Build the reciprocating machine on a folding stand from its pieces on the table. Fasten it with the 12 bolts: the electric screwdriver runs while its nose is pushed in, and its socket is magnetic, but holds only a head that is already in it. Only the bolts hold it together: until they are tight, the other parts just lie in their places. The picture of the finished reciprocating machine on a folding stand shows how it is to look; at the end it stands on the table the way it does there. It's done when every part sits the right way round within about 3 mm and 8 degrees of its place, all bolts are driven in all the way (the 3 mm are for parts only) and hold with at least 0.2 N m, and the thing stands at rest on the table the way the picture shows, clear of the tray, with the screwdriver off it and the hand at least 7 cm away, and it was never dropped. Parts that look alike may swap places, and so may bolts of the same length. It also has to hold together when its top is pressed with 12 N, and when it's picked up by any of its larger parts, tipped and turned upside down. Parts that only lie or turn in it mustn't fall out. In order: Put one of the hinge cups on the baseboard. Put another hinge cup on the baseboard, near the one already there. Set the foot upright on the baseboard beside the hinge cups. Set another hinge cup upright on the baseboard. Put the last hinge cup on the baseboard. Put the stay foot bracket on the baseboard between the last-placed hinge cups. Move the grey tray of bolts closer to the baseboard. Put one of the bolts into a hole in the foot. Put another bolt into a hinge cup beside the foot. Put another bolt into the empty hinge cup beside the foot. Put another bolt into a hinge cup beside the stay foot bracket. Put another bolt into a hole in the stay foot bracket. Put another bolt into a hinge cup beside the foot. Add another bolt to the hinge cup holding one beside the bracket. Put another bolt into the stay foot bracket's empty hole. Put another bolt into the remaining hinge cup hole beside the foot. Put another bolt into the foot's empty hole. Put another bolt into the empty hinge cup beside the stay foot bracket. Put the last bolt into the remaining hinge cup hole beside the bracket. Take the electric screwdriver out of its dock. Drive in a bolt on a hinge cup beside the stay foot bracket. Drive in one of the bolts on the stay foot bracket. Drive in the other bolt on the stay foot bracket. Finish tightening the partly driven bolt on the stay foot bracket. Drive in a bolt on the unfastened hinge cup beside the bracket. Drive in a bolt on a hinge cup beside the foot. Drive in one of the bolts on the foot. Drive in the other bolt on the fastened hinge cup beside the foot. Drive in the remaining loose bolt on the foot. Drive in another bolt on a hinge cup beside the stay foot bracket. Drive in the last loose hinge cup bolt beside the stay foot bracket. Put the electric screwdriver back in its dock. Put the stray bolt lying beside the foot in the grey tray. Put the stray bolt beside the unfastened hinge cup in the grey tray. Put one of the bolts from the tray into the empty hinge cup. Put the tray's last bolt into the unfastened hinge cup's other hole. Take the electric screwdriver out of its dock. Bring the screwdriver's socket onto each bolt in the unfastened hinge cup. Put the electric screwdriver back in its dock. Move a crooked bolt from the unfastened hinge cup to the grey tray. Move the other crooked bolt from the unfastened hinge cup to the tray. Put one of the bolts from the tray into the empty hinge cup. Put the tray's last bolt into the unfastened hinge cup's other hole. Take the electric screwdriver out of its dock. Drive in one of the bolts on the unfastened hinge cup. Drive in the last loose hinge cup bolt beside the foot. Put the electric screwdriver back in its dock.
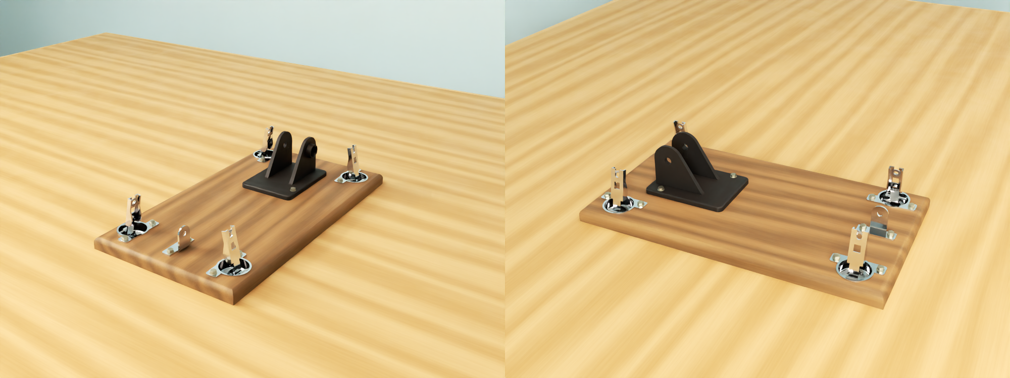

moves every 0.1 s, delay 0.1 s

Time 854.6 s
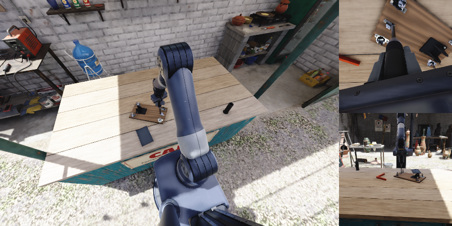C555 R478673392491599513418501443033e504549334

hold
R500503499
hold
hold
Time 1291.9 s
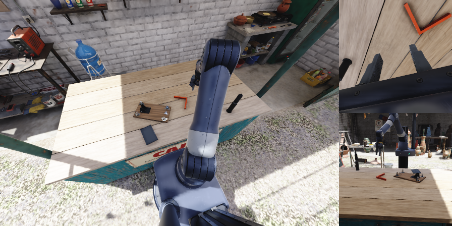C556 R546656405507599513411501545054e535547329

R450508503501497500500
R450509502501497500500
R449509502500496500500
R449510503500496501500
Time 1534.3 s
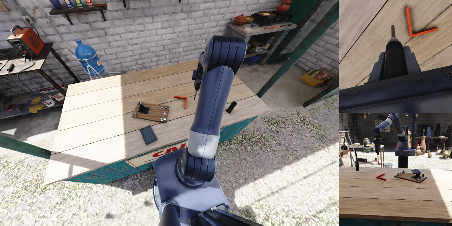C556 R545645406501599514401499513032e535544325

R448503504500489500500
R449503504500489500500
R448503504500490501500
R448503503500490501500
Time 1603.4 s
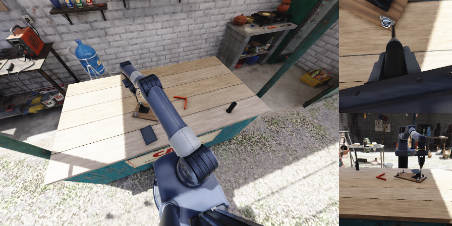C556 R422667413491599512417500444033e476587339

R502505500
R501504499
R501503499
R501502499
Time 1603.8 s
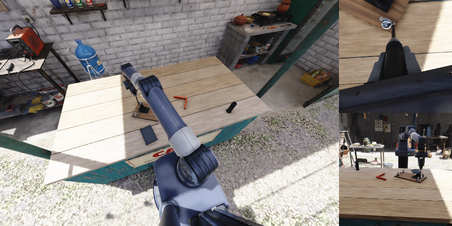C556 R422670413491599512417500444033e476589339

hold
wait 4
R501499499
R501500499
hold
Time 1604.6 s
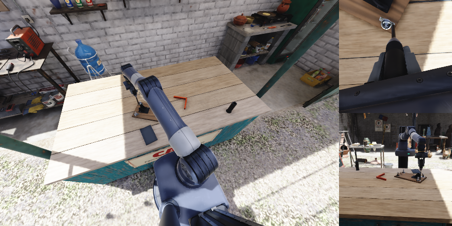C556 R422671413491599512417500444033e475590339

R501500500
R502500499
R502501499
R501502499
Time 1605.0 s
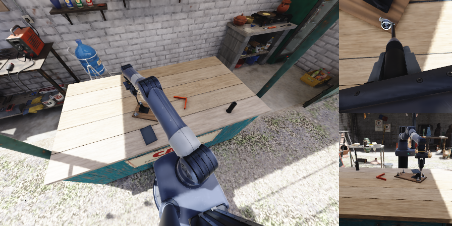C556 R422671413491599512417500444033e475590340

R501503499
R501504500
R501504500
hold
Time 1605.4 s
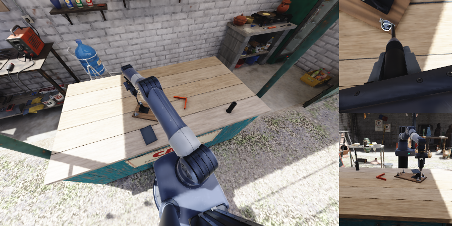C556 R422672413492599512417500444033e475591340

R501503499
hold
hold
hold
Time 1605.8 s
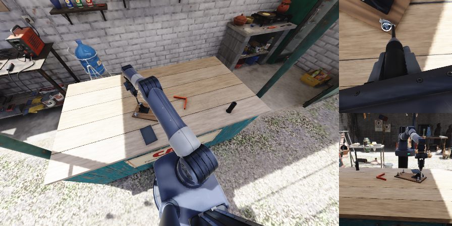C556 R422672413492599512417500444033e475590340

R501504500
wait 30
R501503500
R501502500
R501501500
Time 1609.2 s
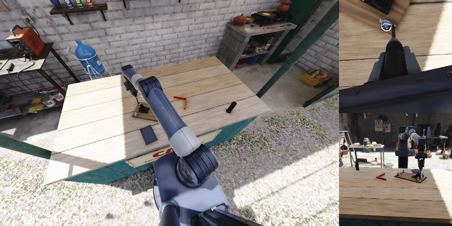C556 R422672413491599512417500444033e475591340

R500500500
R500500500
R500500500
hold
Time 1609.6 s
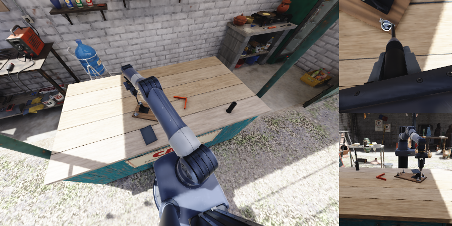C556 R422672413492599512417500444033e475591340

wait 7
R501500500
hold
R501499500
hold
R500498500
hold
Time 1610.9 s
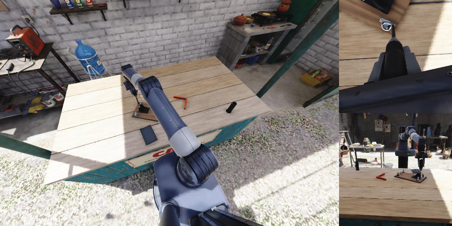C556 R422672413492599512417500444033e475590340

hold
hold
hold
hold
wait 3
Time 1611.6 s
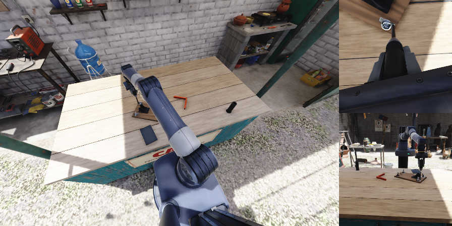C556 R422671413492599512417500444033e475590339

hold
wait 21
R501499500
hold
hold
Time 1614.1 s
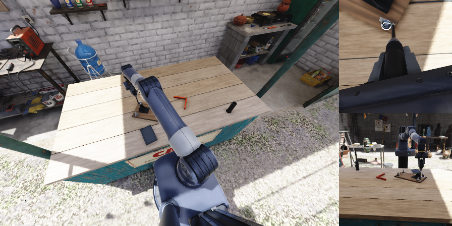C556 R422671413492599512417500444033e475590340

hold
hold
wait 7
R501498500
hold
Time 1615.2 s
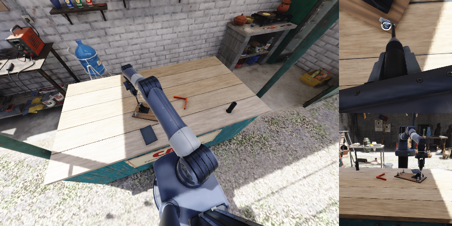C556 R422671413492599512417500444033e475590340

R501496500
R501495499
R501493499
R501492499
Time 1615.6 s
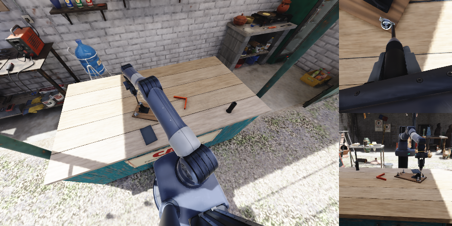C556 R422671413491599512417500444033e476590339

R501489500
R501483500
R501480501
R500481501
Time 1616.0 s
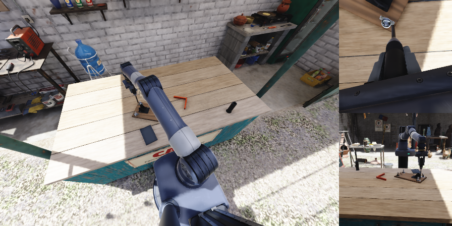C556 R422667413491599512417500444033e476588339

R500488500
R501494499
hold
hold
